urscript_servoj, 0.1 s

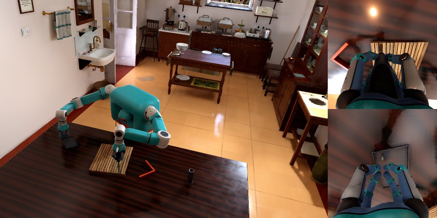R joints 63 42 -43 82 68 -103 -67, 545 -246 809, 0 1 -100, -34 94 1, 11, tips 0 -12 123, 12 0 123, 0 12 123, -12 0 123. L joints 65 75 -43 107 -89 100 39, 458 356 925, 6 0 -100, 99 -11 6, 22, tips 0 18 122, 20 0 122, 0 -17 122, -15 0 122. Torso joints 342. Base. Camera 1261 1415 2069, -66 -57 -49, -69 72 8
servoj([1.0915, 0.7255, -0.7477, 1.4240, 1.1796, -1.7942, -1.1668]) # right
rq_move(232) # right
set_thumb([0.000, -0.012, 0.123]) # right
set_index([0.012, 0.000, 0.123]) # right
set_middle([0.000, 0.012, 0.123]) # right
set_ring([-0.012, 0.000, 0.123]) # right
servoj([1.1311, 1.3073, -0.7543, 1.8664, -1.5476, 1.7498, 0.6879]) # left
rq_move(211) # left
set_thumb([0.000, 0.018, 0.122]) # left
set_index([0.020, 0.000, 0.122]) # left
set_middle([0.000, -0.017, 0.122]) # left
set_ring([-0.015, 0.000, 0.122]) # left
set_torso([0.342])
set_base([0.000, 0.000, 0.0000])

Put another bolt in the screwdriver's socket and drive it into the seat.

servoj([1.1323, 1.3071, -0.7546, 1.8655, -1.5454, 1.7516, 0.6880]) # left
rq_move(241) # left
set_thumb([0.002, -0.001, 0.111]) # left
set_index([-0.013, -0.005, 0.099]) # left
set_middle([0.009, 0.015, 0.099]) # left
set_ring([0.006, -0.006, 0.109]) # left
set_base([0.000, 0.000, 0.0002])
